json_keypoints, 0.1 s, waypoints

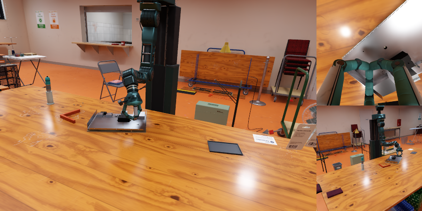R 421 122 52, 0 0 -100, -61 -79 0, 0, tips 0 -8 136, 7 4 136, -8 5 137. Base. Camera 1225 714 494, -83 -45 -34, -49 87 5
{"arm": {"points": [420.6, 122.2, 172.3, 426.7, 129.9, 52.3, 414.5, 114.1, 52.3], "thumb": [0.0, -7.6, 136.3], "index": [7.0, 4.0, 136.3], "middle": [-7.8, 4.5, 136.6]}, "base": [0.0, 0.0, 0.000]}

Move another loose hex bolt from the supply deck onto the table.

{"arm": {"points": [419.3, 122.5, 186.2, 425.9, 130.4, 66.3, 413.7, 114.6, 66.2], "thumb": [0.0, -5.1, 133.8], "index": [3.5, 2.3, 132.9], "middle": [-3.7, 2.4, 132.9]}, "base": [0.0, 0.0, -0.001]}
